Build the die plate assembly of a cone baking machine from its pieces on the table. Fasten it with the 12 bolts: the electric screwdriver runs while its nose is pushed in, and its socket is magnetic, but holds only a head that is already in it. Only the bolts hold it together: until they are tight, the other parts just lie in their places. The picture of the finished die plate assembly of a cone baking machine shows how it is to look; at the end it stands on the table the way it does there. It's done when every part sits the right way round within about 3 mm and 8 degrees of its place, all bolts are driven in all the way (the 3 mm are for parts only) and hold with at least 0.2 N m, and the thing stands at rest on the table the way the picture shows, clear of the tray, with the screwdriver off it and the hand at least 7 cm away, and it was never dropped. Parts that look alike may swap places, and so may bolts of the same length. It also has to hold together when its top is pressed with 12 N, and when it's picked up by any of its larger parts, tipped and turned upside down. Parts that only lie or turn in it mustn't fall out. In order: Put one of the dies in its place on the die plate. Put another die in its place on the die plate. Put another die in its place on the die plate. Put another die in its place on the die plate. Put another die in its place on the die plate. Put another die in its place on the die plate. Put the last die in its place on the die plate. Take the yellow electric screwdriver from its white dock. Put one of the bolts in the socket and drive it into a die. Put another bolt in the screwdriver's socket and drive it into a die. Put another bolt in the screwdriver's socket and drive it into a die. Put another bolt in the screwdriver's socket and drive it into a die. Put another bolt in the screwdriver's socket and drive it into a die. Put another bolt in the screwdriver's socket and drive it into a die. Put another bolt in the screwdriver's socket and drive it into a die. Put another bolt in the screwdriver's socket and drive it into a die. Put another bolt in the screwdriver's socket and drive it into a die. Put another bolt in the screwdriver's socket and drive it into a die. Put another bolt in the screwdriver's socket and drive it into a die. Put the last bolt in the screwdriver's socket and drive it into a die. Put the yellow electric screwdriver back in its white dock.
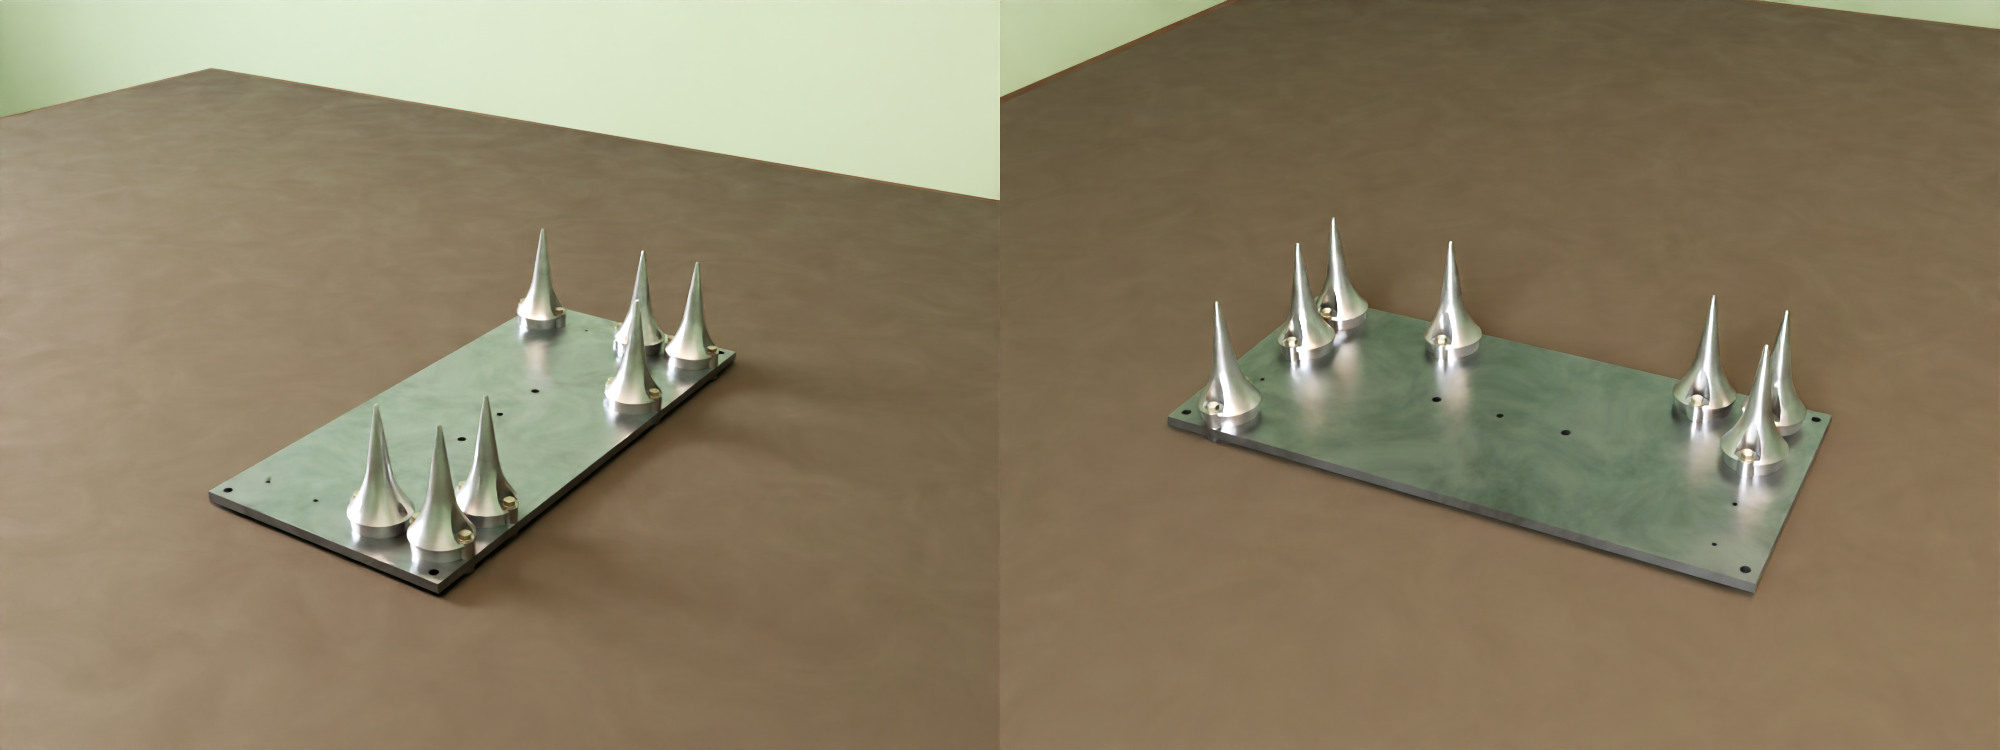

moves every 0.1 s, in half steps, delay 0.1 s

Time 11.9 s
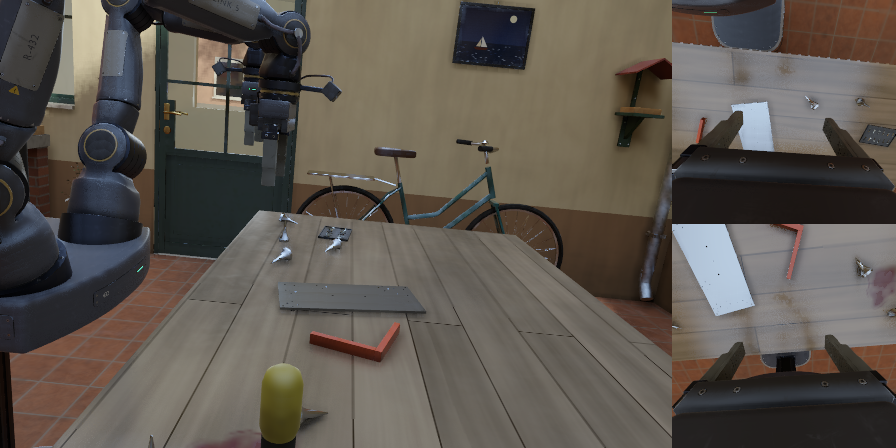C513 R479534462500600500497500400110e416459419 L458526539499600500503500600110e382457552

R498498500 L498498500
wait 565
R498490498 L498490498e500492500
R498476498e500476500 L498476498e500476500
R498460498e500458500 L498458498e500458500
R496448499e500448500 L496448499e500446500
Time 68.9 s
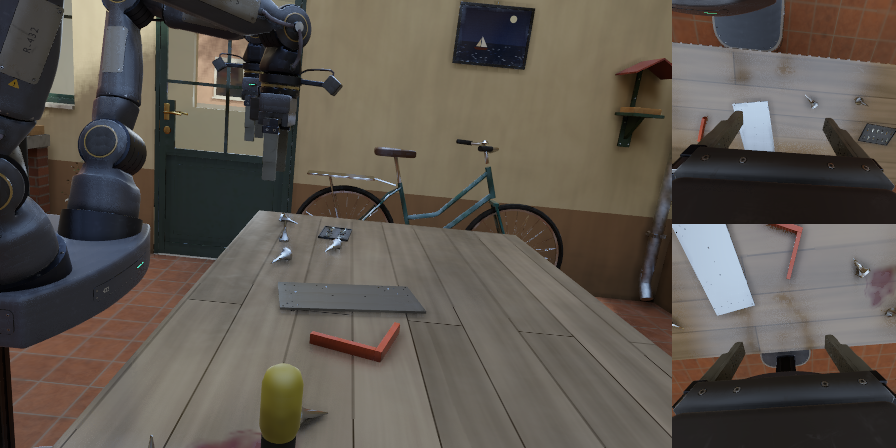C513 R479529462500600500497500400110e416455419 L459521538499600500503500600110e382453552

R496444499e502442500 L496444499e500442500
R498446500e502442500 L498446500e502442502
R498454498e504448501 L498454498e504448503
R498468498e504460499 L498468498e504460503
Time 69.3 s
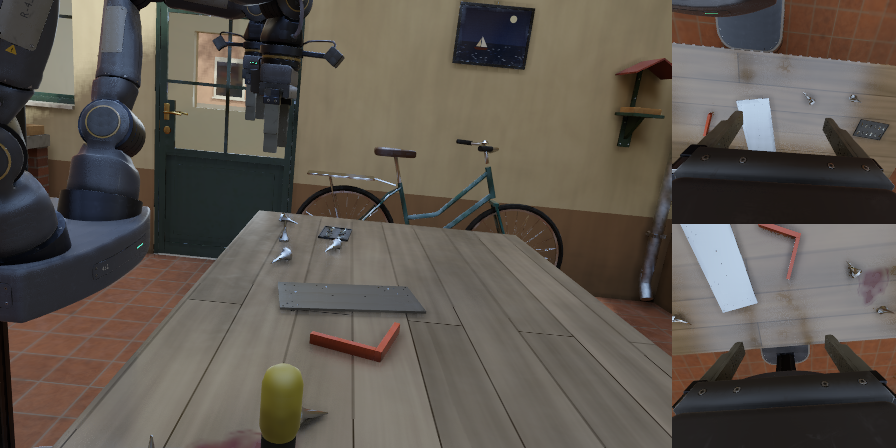C513 R479518462500600500497500400110e415444419 L458510538499600500503500600110e382442551

R498486498
L498496500
hold
hold
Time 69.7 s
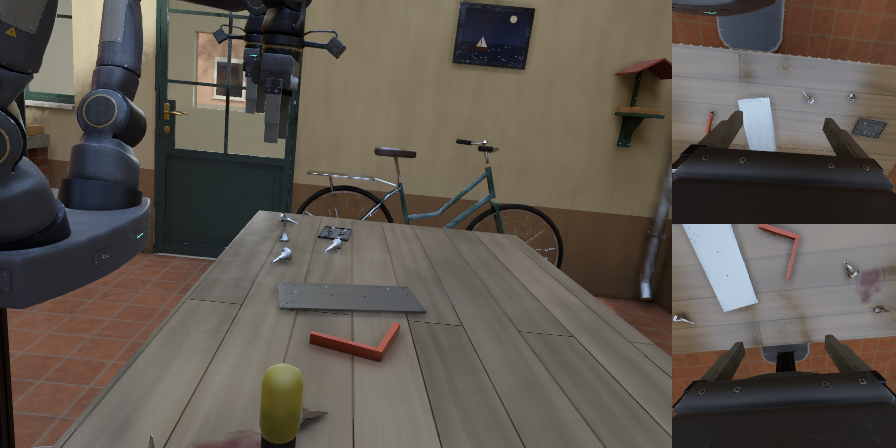C513 R479517462500600500497500400110e416442419 L458509538499600500503500600110e382440552

hold
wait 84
R495502491500500500460
R491510470500498500460
R486518447500496500460
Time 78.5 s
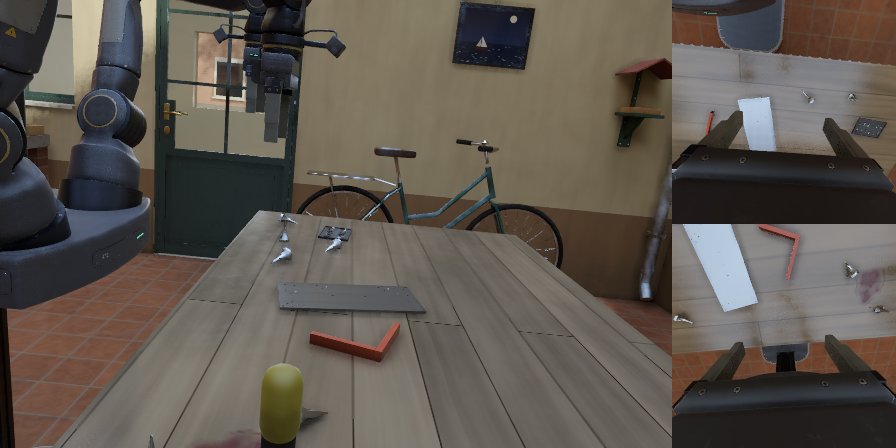C513 R479517461499600499497499400110e415442418 L458509539499600500503500600110e382440552

R484528424500494500460
R482538412500492500460
R480544399500490500470
R481546395500488500500
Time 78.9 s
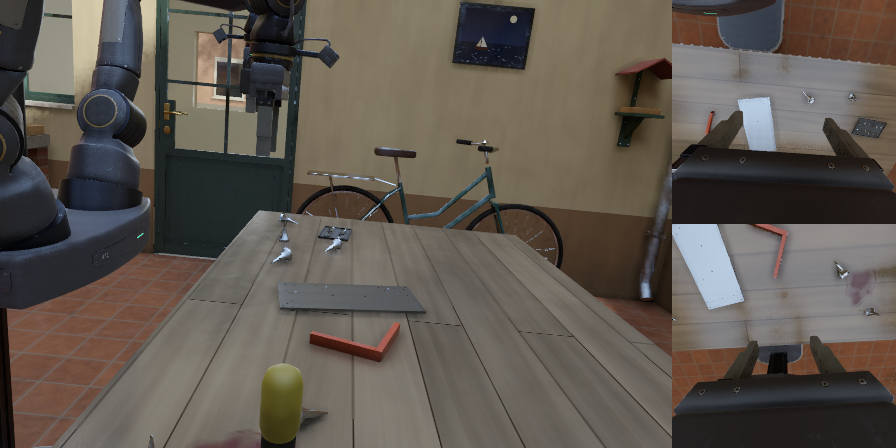C513 R476524445499600500502500400065e410441409 L458509538499600500503500600110e382440552

R485546396500486498500
R484548400500486500500
R482546402500486500500
R479544403500484500500
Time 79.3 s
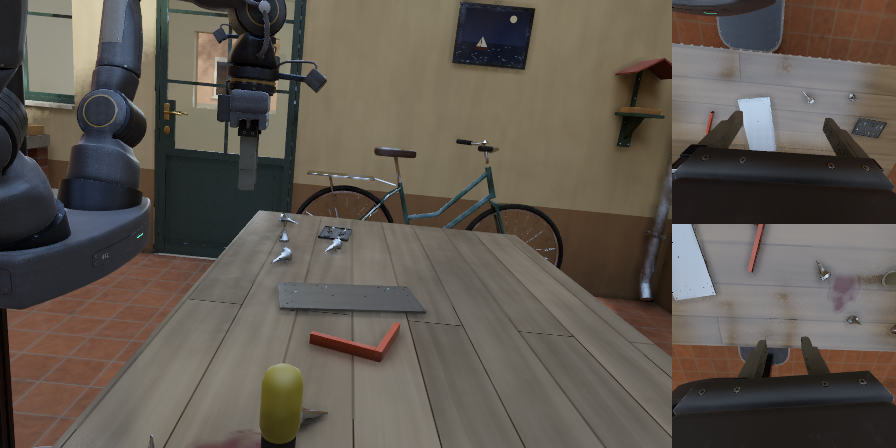C513 R473534424499600500512500401046e406441401 L458509538499600500503500600110e382440552

R478544401500484500500
R476544401498482500500
R474542398498482500500
R476542401500482498500
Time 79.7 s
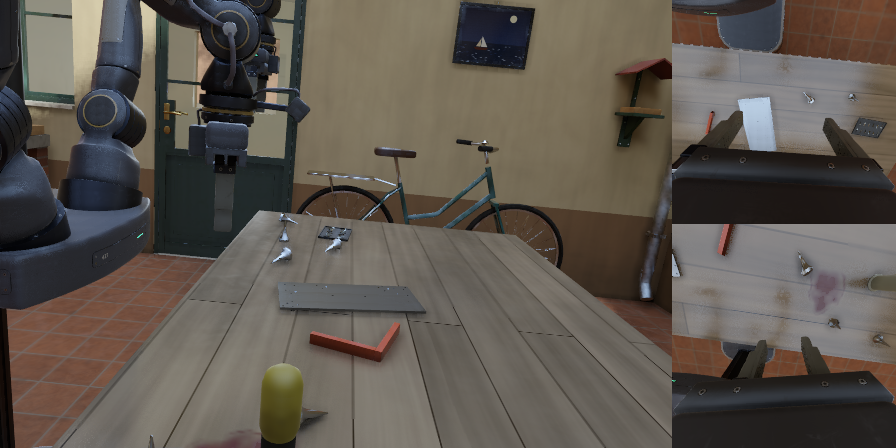C513 R469544403499600500524500403046e404442396 L458509538499600500503500600110e382440552

R478544399500482500500
R481542404500482500500
R482544402498482500500
R482544402498482498500
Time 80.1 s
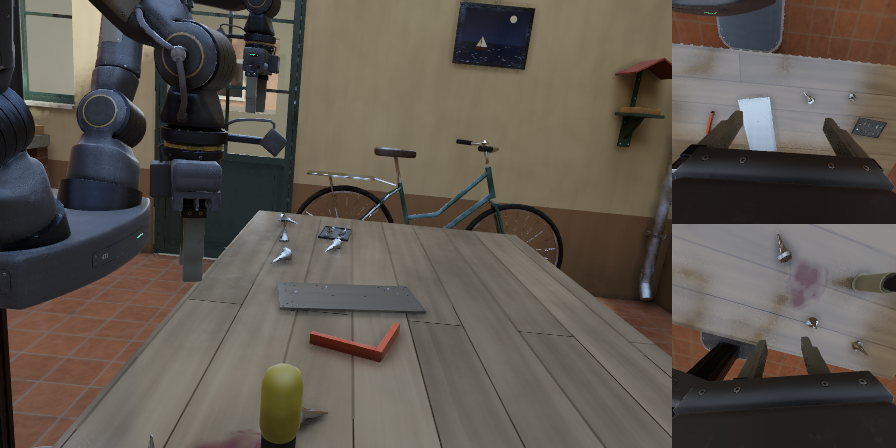C513 R465553382499600501537501407046e406444391 L458509538499600500503500600110e382440552

R481544406500482500500
R479544405500484500500
R478546401498484500500
R476548397498484500500
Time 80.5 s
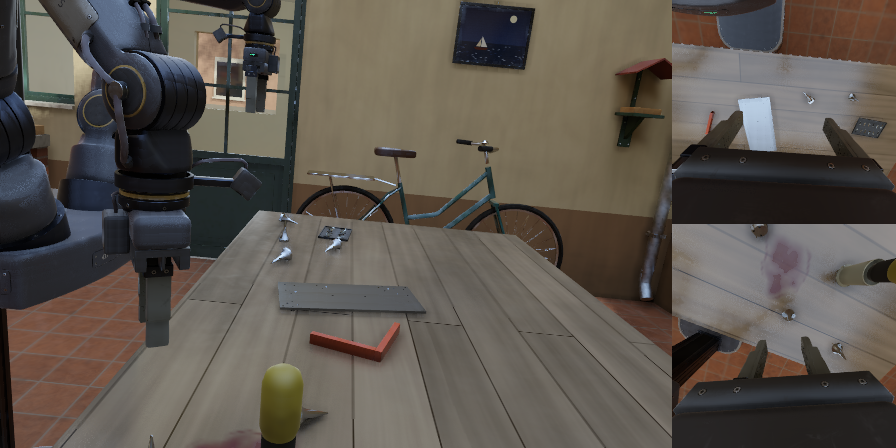C513 R461563362499600501548501412046e411450384 L458509538499600500503500600110e382440552

R476546397500486500500
R478544401500486498500
R478544401498488498500
R479544403498488500500
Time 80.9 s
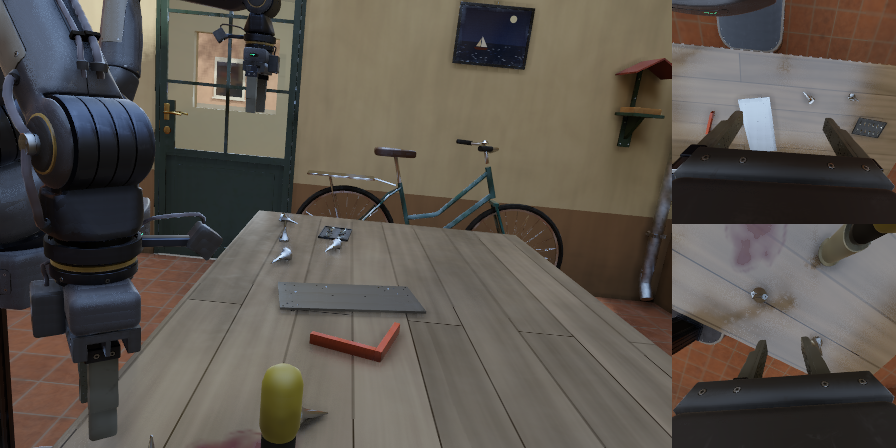C513 R456573341500600501557501418046e415459373 L458509538499600500503500600110e382440552

R481544408498490500500
R483542420
R487538445500496498500
R491528468
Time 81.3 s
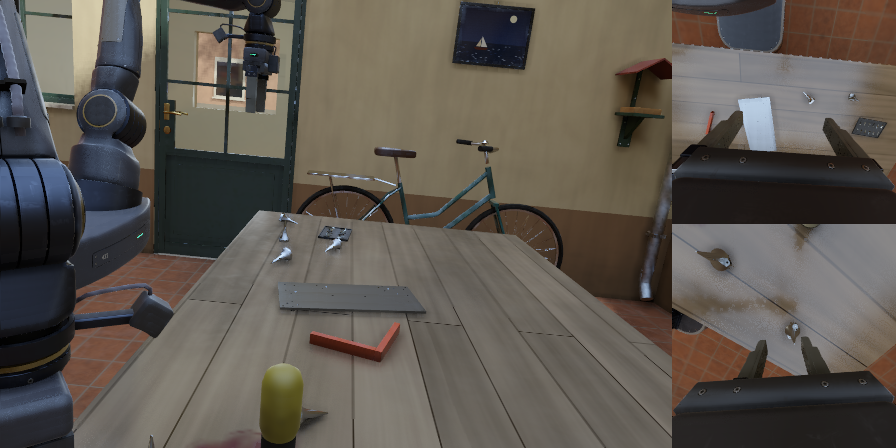C513 R453582323499600501561501421046e416469363 L458508538499600500503500600110e382440552

R496514487498498500500
hold
hold
hold
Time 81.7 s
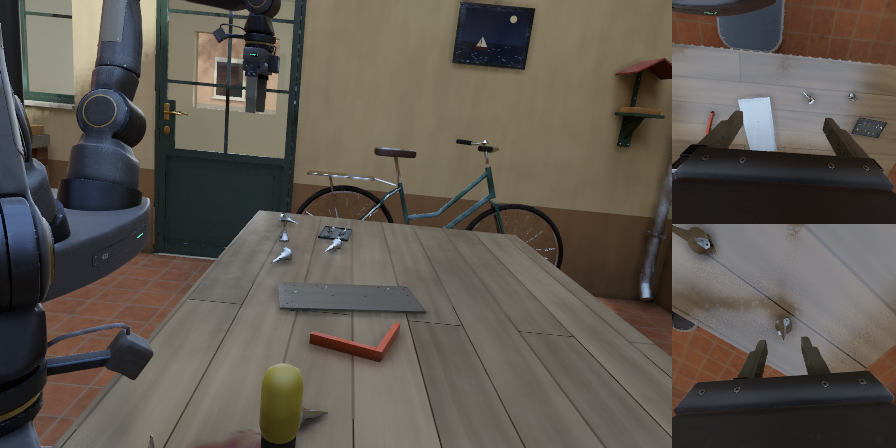C513 R452585320500600501563501422046e417471362 L458508538499600500503500600110e382440552

hold
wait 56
R498504500
R500520502
R499538504
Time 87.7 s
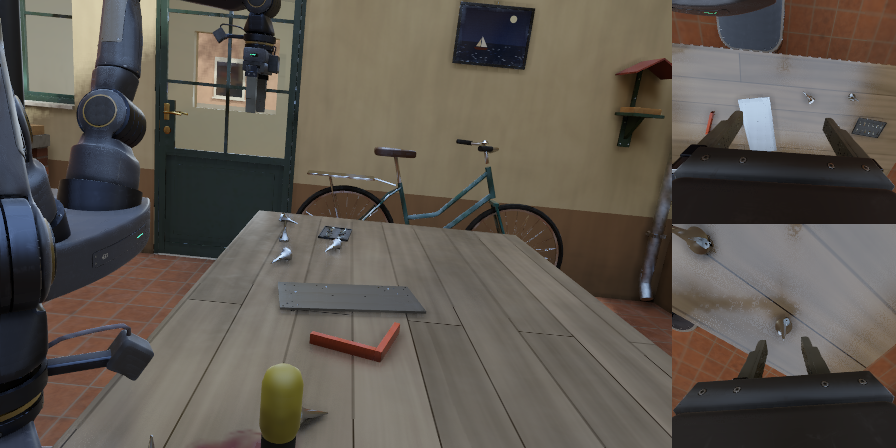C513 R452587320500600501562501422046e417472362 L458508538499600500503500600110e382440552

R499552504
R498558502498502500500
R498552502
R498540502
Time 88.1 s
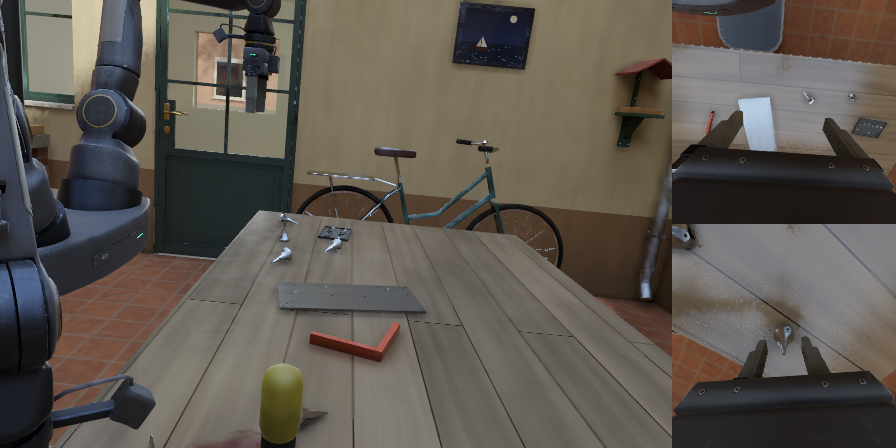C513 R452598320499600500562500421046e421479359 L458508538499600500503500600110e382440552

R498524500
R498514500
R500508500
R500506502
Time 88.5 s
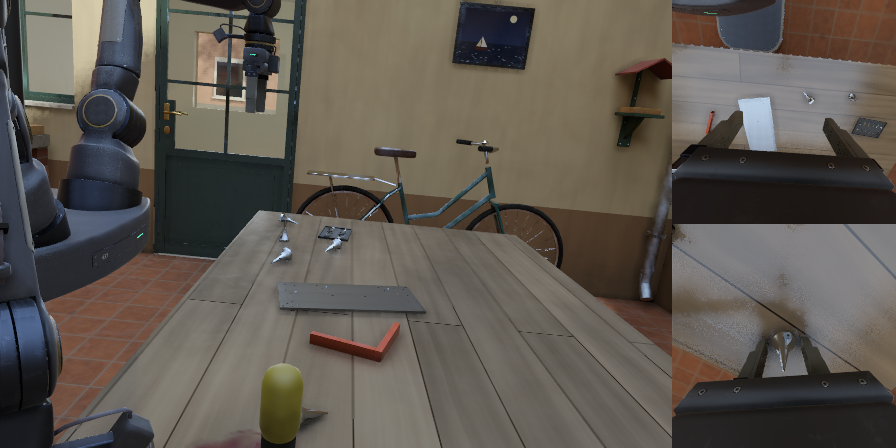C513 R452603320500600500562500421046e422482357 L458508538499600500503500600110e382440552

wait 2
R498498502500500500460
R498498502500500500460
R498498502500500500460
hold
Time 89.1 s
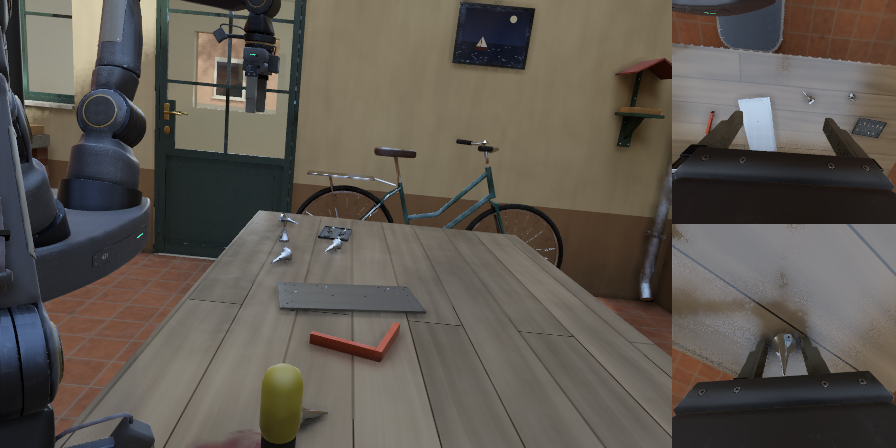C513 R452603320500600500562500421041e422482357 L458508538499600500503500600110e382440552

R500496502500500500460
hold
hold
R498490500
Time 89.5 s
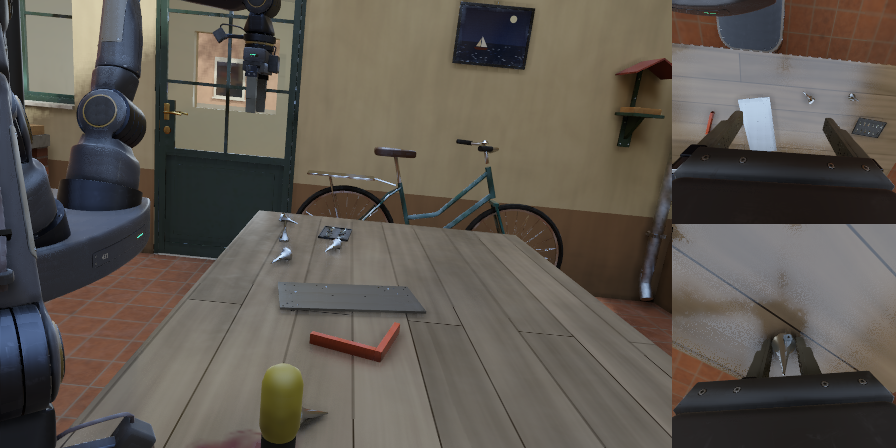C513 R452603320499600500562500421032e422482357 L458508538499600500503500600110e382440552

R498480502
R497462504
R499448504
R499440504
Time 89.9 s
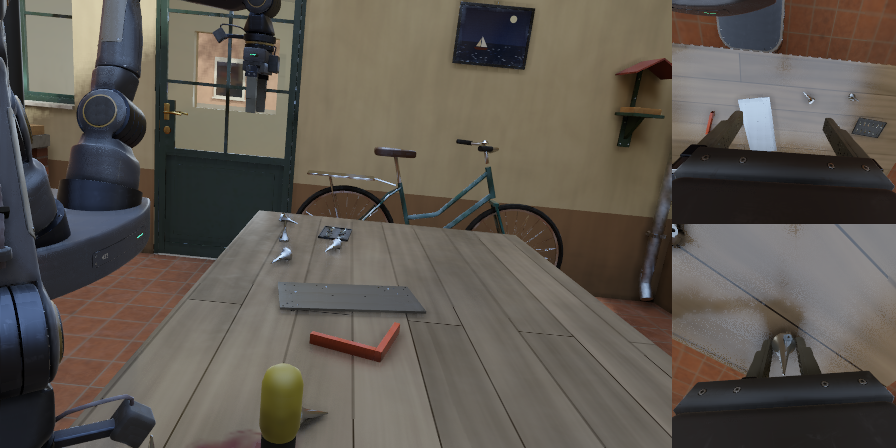C513 R452596320500600500562500421032e420478359 L458508538499600500503500600110e382440552

R497442506
R497456504
hold
hold
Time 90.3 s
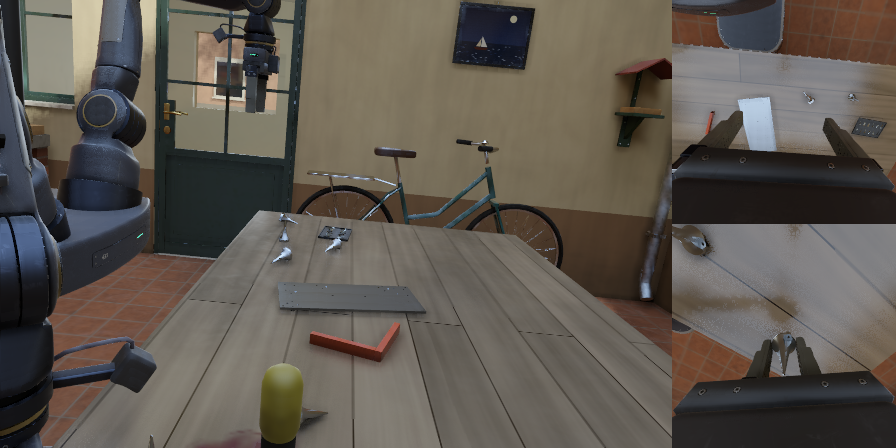C513 R452588321500600500562500421032e418472362 L458508538499600500503500600110e382440552

hold
hold
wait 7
R501490508500498498500 L499508494498504500460
R504476523 L503526480494512501460
